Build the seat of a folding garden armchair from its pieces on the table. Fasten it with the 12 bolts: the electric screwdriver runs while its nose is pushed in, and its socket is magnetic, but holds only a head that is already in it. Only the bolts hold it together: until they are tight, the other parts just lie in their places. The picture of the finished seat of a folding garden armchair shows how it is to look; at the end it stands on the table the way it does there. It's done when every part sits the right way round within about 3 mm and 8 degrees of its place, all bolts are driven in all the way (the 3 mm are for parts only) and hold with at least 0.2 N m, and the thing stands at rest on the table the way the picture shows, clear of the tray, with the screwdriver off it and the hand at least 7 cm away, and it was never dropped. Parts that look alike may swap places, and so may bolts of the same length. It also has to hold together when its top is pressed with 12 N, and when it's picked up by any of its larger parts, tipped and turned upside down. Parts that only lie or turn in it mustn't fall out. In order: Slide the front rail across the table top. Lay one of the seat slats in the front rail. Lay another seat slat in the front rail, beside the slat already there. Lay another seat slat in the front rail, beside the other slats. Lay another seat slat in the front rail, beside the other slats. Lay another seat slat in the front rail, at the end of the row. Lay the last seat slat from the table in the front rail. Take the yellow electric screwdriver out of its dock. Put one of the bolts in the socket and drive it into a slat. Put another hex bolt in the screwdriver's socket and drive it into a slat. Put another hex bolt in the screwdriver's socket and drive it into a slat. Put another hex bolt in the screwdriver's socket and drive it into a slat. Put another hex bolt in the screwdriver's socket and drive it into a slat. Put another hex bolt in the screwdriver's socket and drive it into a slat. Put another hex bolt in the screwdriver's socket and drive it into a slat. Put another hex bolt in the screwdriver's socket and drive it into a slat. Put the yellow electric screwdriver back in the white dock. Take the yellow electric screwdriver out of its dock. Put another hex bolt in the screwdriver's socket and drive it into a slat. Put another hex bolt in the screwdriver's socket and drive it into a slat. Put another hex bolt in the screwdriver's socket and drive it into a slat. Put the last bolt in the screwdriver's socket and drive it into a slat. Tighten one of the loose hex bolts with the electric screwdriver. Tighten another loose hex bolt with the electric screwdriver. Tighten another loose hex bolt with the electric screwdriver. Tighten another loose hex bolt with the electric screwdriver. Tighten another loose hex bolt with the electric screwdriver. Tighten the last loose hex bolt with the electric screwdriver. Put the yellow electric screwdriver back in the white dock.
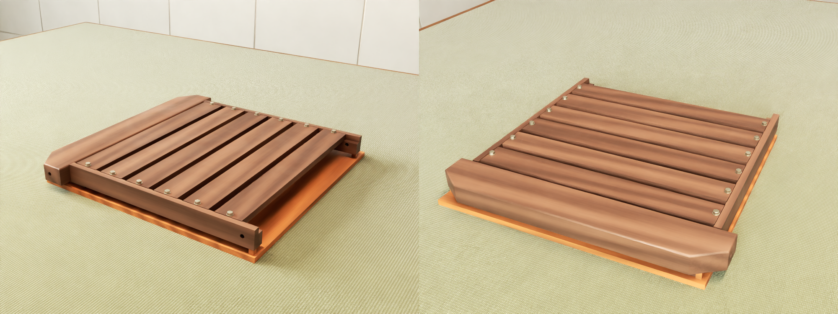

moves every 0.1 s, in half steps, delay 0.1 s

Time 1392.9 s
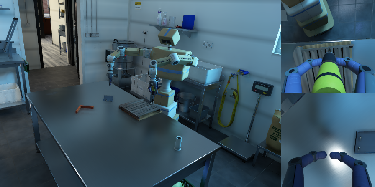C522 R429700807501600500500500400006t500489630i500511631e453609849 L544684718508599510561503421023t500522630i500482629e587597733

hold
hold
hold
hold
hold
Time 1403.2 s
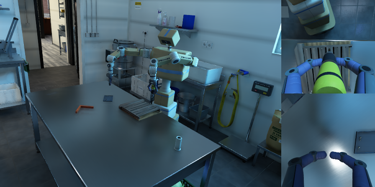C522 R429700807501600500500500400006t500489630i500511631e453609850 L543680717507599511566503425023t500522630i500482629e588594734

L553456483t500481488
L566446477
L563446476
L549458483
L531474492
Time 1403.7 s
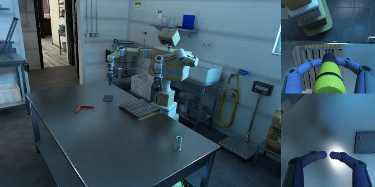C522 R429700807501600500500500400006t500489630i500511631e453609850 L553671712507599510566503425023t500522630i500482629e600584725

L515488498
hold
hold
hold
hold
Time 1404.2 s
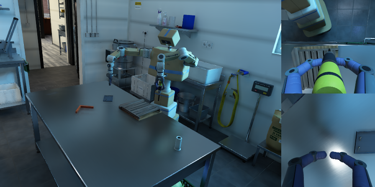C522 R429700807501600500500500400006t500489630i500511631e453609850 L558667710507599511566503425023t500522630i500482629e603582724

hold
hold
hold
hold
hold
hold
hold
hold
Li500528480
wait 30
B501501503
B504503516
B508507534
B511510548
B511511551
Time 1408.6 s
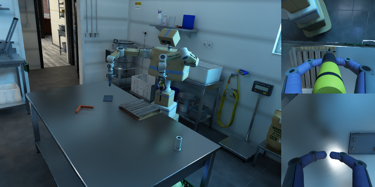C522 R429700797501600500505500400006t500489630i500511631e452609841 L564667707507599511569503428023t500522630i500482629e608582723

B510510546
B507506530
L501492509
hold
hold
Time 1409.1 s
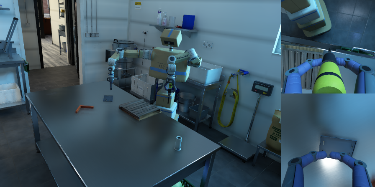C522 R435700771501600500518500402006t500489630i500511631e451609818 L580668699505599512578503438023t500522630i500482629e622582720

R504496500
hold
hold
hold
hold
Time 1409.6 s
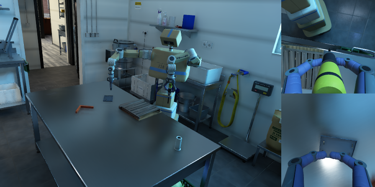C522 R435700771501600500518500402006t500489630i500511631e451609818 L580667699505599512578503437023t500522630i500482629e622582720

hold
hold
hold
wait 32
R500510504506500501500 L494496509500506504500
R495530510514500503500 L476496518502514511500
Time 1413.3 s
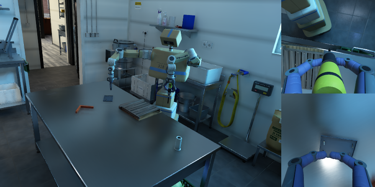C522 R435700771501600500517500402006t500489630i500511631e451609818 L579667699505599512578503437023t500522630i500482629e622582720

R493548512519500504500 L460498526502522518500
R493558512519500504500 L451498531502528522500
R496556509515500505500 L449496535502530525500
R499546510509500504500 L450496534500530526500
R502540506 L449496535500530526500
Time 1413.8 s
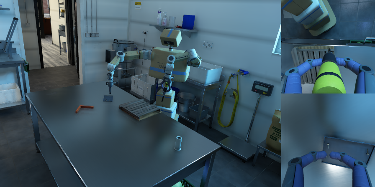C522 R433713774499599515517515403006t500489630i500511631e455616805 L568668705493599514562515423023t500522630i500482629e623583719

R505534504501500502500 L448496533500530526500
R504522502 L446498534498530527500
R504508502 L448498533496528527500
L450498534494528528500
L450498534494528528500
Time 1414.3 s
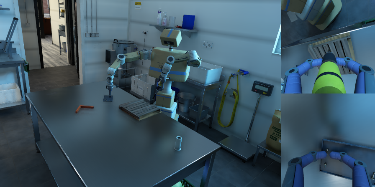C522 R433721775498599517517517403006t500489630i500511631e458622802 L553668714474595517535525410023t500522630i500482629e624585718

L449496532493528526500
L449496532491528527500
L449496535489528528500e488512500
L449496535489528528500
L448496538488528526500
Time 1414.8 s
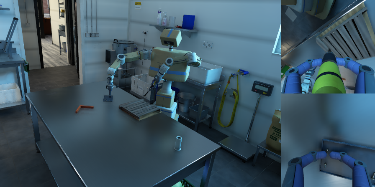C522 R433721775498599517517517403006t500489630i500511631e458622802 L538668722457588519505523403023t500522630i500482629e623589717

L447498536487526527500
L447498536485524529500
L447498536485524529500
L454498532487520525500
L466500524488516519500
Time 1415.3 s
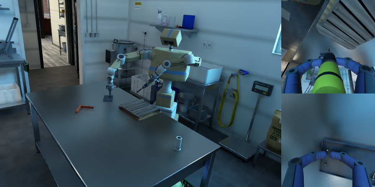C522 R433721775498599517517517403006t500489630i500511631e458622802 L523668732442578522477510403023t500522630i500482629e618594718

L481498515491510513500
L493496507497504507500
L501496502
hold
L506496501
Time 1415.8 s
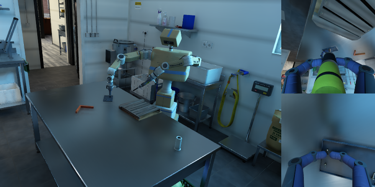C522 R433721775498599517517517403006t500489630i500511631e458622802 L517669735436574523469502405023t500522630i500482629e616597718

hold
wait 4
R503498501
R502500499
R503502501
hold
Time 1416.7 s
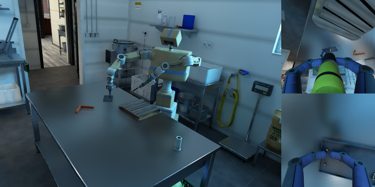C522 R433721774498599517517517403006t500489630i500511631e458622801 L518669735436574522469502405023t500522630i500482629e616597718

hold
Rt500505500i500496501
R503500501
R504500500t500505500
R504498500t500501500i500499501
R504498500500500500500t500502498i500498499
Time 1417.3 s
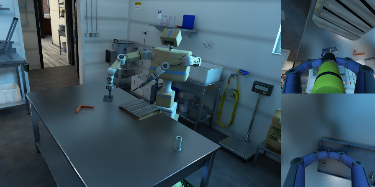C522 R433722774498599516517516403000t500492631i500507630e458622800 L518669735436574522469502405023t500522630i500482629e616597718

R504498500497500499500t500503497i500496498
R504498500493500500500
R506498498489500498500t500504498
R505498497486500497500
R505498497485500498500
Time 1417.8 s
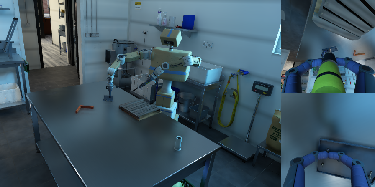C522 R433722773499599512517512402000t500492630i500506630e457622803 L518669735436574522469502405023t500522630i500482629e616597718

R504498495485500498500
R505498497487500499500t500503498
R503498498492500498500t500502499i500498499
R504498500494500499500t500499500i500499500
Rt500497500i500502500
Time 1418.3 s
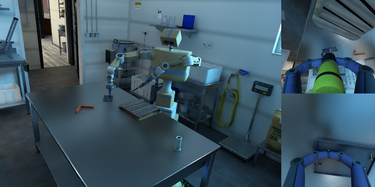C522 R433722771501600501517501401000t500493630i500507630e454621811 L518669735436574522469502405023t500522630i500482629e616597718

R504498502i500503500
hold
Rt500498501
Rt500504501i500496501
Ri500496501
hold
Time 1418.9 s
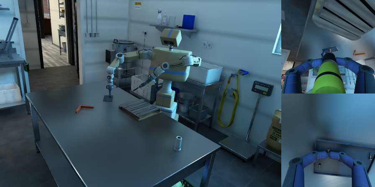C522 R433722771501600500517500401000t500492630i500508630e454621812 L518669735436574522469502405023t500522630i500482629e616597718

Rt500500499i500499499
Rt500502498i500496497
hold
Ri500495497
Ri500495498
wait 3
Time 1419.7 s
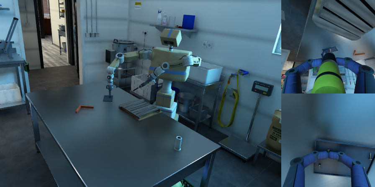C522 R433722771501600500517500401000t500493630i500507630e454621812 L518669735436574522469502405023t500522630i500482629e616597718

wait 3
R504494502
R503490501
R501482502t500503498
R501476502
R501474502
R503476501
